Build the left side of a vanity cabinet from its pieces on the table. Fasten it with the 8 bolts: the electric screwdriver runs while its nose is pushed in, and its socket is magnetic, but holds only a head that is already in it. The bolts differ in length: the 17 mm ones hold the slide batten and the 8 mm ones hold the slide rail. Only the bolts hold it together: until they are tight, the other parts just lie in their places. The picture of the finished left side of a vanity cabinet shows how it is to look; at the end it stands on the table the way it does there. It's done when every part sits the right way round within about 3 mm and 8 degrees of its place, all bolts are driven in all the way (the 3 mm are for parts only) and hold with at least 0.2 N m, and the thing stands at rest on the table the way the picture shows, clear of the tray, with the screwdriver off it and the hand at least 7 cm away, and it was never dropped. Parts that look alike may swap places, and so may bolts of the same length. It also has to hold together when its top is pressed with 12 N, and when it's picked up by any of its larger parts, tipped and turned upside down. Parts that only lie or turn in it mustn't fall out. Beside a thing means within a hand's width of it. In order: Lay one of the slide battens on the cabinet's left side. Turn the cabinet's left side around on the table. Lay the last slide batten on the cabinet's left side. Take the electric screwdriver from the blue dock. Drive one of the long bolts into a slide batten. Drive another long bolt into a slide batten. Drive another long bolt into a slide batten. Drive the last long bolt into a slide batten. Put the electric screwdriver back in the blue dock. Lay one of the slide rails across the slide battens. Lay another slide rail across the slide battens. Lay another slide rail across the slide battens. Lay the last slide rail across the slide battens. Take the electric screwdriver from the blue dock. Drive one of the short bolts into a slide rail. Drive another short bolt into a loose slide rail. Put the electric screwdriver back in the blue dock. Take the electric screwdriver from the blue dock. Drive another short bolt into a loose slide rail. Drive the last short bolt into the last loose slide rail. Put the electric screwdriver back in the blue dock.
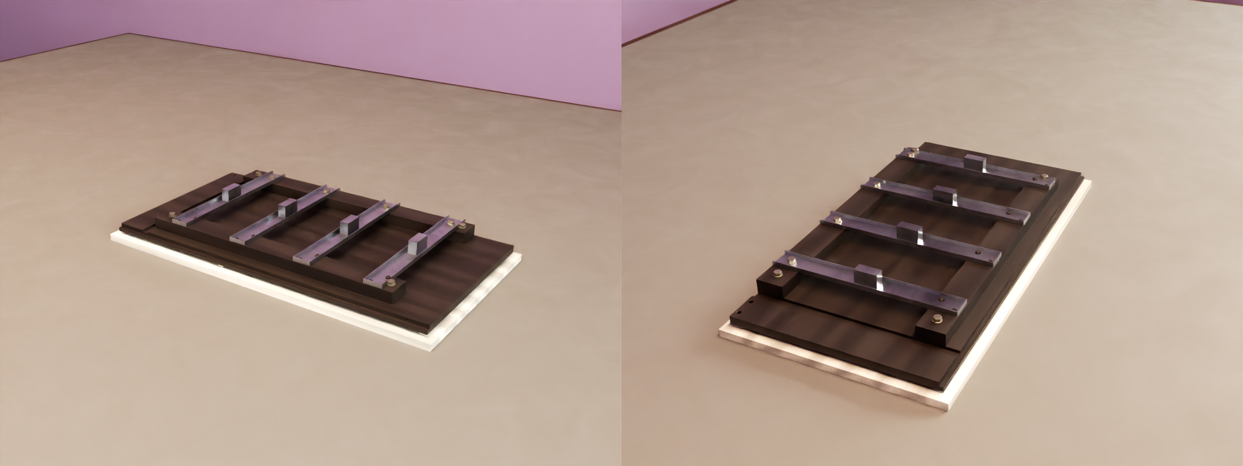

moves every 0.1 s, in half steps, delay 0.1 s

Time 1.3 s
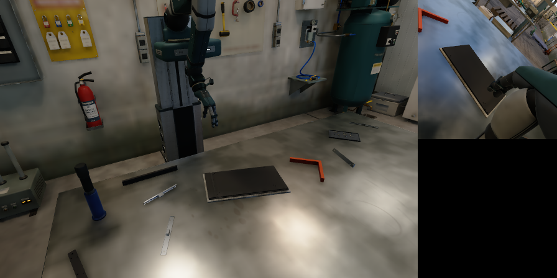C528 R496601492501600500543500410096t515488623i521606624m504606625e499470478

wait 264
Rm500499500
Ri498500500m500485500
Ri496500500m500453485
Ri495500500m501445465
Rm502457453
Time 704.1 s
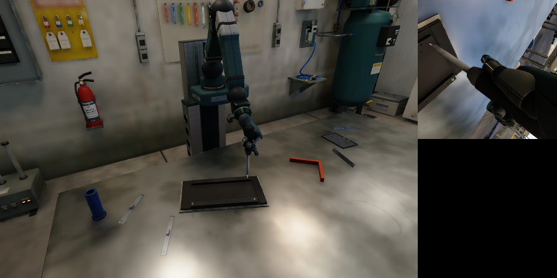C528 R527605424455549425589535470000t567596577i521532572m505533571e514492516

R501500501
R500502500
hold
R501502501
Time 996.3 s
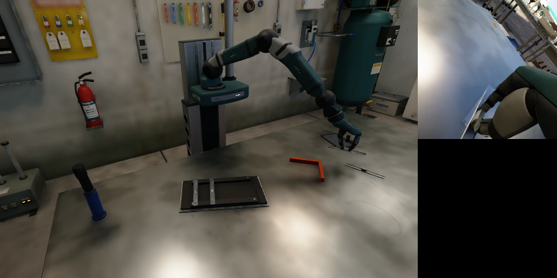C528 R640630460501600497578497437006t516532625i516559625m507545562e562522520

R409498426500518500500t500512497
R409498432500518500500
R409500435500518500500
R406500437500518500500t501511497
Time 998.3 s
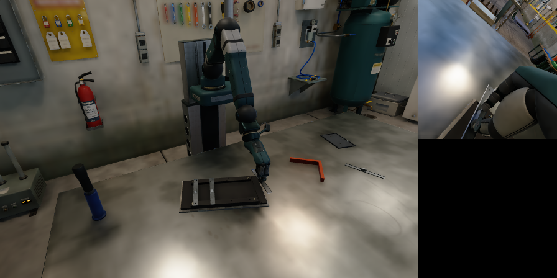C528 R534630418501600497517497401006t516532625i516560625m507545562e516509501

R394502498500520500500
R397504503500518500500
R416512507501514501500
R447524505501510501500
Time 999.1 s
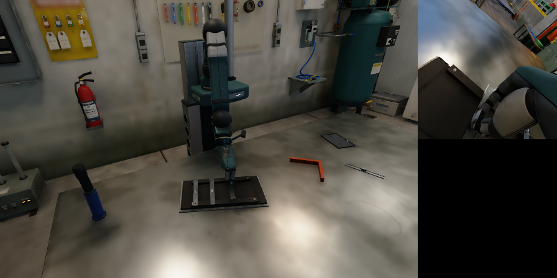C528 R514634419501600498504498400006t516532625i516560625m507545562e506509499

hold
R500502500
hold
R500500500
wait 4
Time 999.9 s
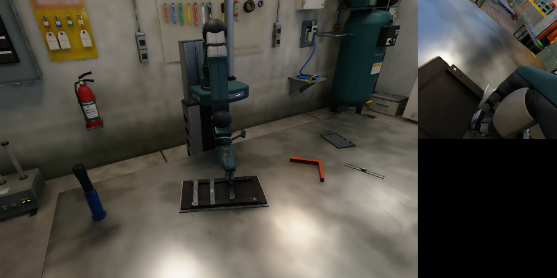C528 R514634419501600498504498400006t516532625i516560625m507545562e506510499

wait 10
R499508499
R496516498
R496520498
R496518498500498503500
R497514500
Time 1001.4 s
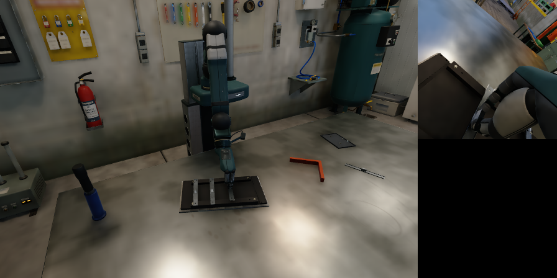C528 R513638419500600498505498400006t516532625i516560625m507545562e506512497

R497506500
hold
hold
hold
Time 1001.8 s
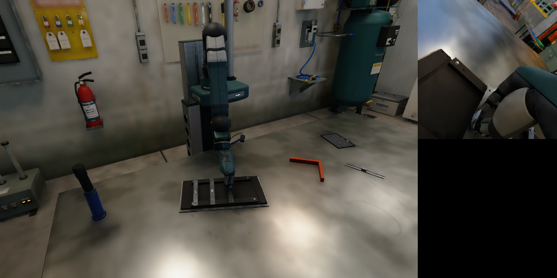C528 R513638419500600498505498400006t516532625i516560625m507545562e505513497

hold
R501504501
R501508501
R500508500t500512497
R500508500
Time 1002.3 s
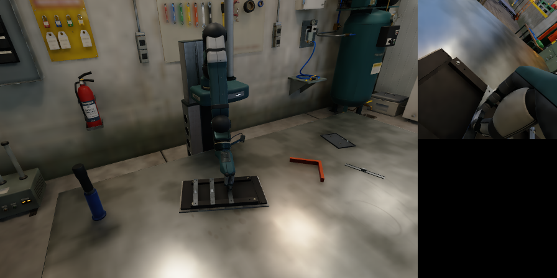C528 R513639419500600498505498400005t516532625i516560625m507545562e506513497

R500510500
hold
R499510501
R497510500500502500500
hold
R499508499500500500500
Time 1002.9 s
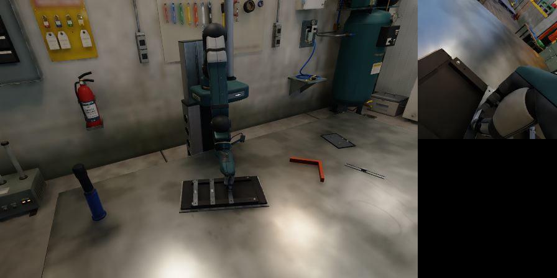C528 R513639419500600498504498400005t515533625i516560625m507545562e505513497

R501508499
hold
R501508499t501511497
R501508501
R500508503
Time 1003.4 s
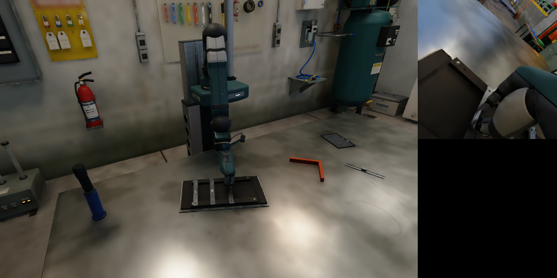C528 R513639419500600498505498400005t515533625i516560625m507545562e506513497

R498508504
R497508503
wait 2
R497510500
R500508500
Rt501508498i501492498
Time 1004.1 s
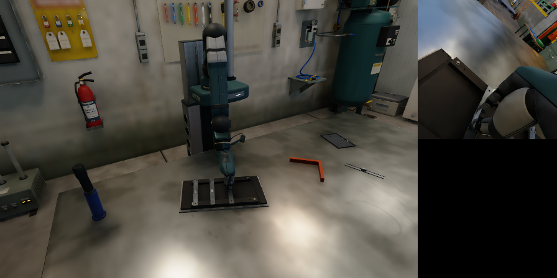C528 R513639419500600498505498400005t515533624i516561626m507545562e506513497

Rt500503499i500497499
Rt500499500i500501500
R500506500t500496500i500503500
Rt500494500i500505500
Rt500492500i499506499m500499505
